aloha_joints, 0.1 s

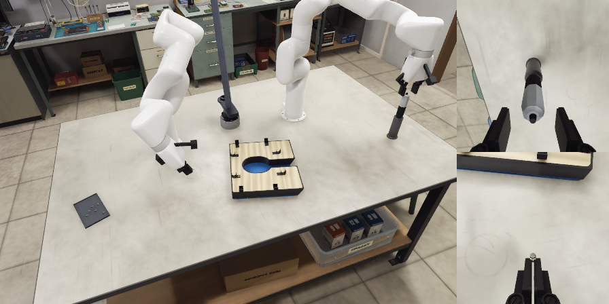R joints -71 -36 60 157 65 69 -137, 365 -300 104, 8 45 -89, 98 -18 0, 2. L joints -23 1 -22 113 0 67 -52, 395 670 249, 0 0 -100, -12 -99 0, 50. Camera 1276 -384 923, -74 21 -64, 32 95 -6
[-0.409, 0.015, -0.384, 1.965, 0.003, 1.165, -0.913, 0.57, -1.241, -0.633, 1.048, 2.746, 1.128, 1.198, -2.390, 0.02]

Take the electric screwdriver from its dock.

[-0.407, 0.022, -0.384, 2.007, 0.006, 1.117, -0.808, 0.57, -1.241, -0.633, 1.048, 2.746, 1.127, 1.199, -2.390, 0.00]
